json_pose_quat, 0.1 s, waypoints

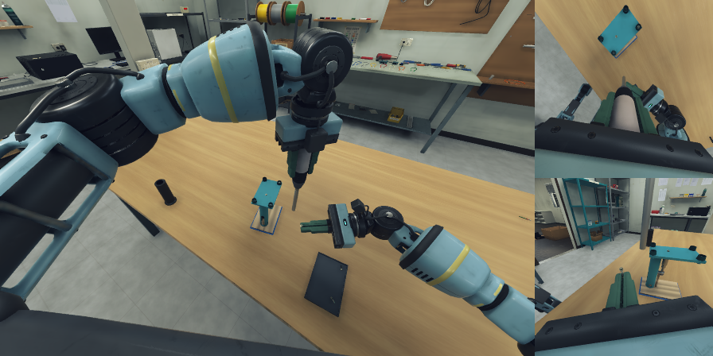R 457 -68 144, -5 98 -21, 97 9 22, 2. L 485 -32 338, 0 0 -100, 37 -93 0, 32. Base. Camera 175 9 600, 72 8 -69, 11 -99 0
{"right": {"position": [0.457, -0.068, 0.144], "rotation": [0.404, -0.468, -0.620, -0.484], "gripper": 0.002}, "left": {"position": [0.485, -0.032, 0.338], "rotation": [0.001, 0.982, 0.191, 0.002], "gripper": 0.032}, "base": [0.000, 0.000, 0.000]}

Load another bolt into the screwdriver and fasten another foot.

{"right": {"position": [0.474, -0.054, 0.158], "rotation": [0.414, -0.568, -0.508, -0.498], "gripper": 0.000}, "left": {"position": [0.485, -0.032, 0.339], "rotation": [0.001, 0.982, 0.191, 0.003], "gripper": 0.022}}
